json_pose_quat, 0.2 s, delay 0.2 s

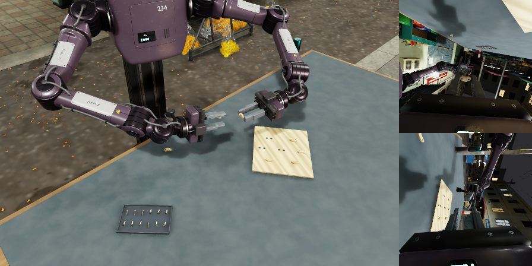R 507 84 148, 0 99 -11, -10 11 99, 27. L 516 171 144, 0 -99 -14, 99 1 -11, 26. Base. Camera 1227 -329 772, -70 33 -64, 43 90 -1
{"right": {"position": [0.507, 0.084, 0.148], "rotation": [0.034, -0.038, 0.745, 0.665], "gripper": 0.027}, "left": {"position": [0.516, 0.171, 0.144], "rotation": [0.438, 0.505, 0.561, -0.489], "gripper": 0.026}, "base": [0.000, 0.000, 0.000]}

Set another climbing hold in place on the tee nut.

{"right": {"position": [0.486, 0.052, 0.125], "rotation": [0.104, -0.164, 0.824, 0.532]}, "left": {"position": [0.521, 0.198, 0.124], "rotation": [0.299, 0.501, 0.698, -0.414], "gripper": 0.023}, "base": [0.000, 0.000, -0.001]}
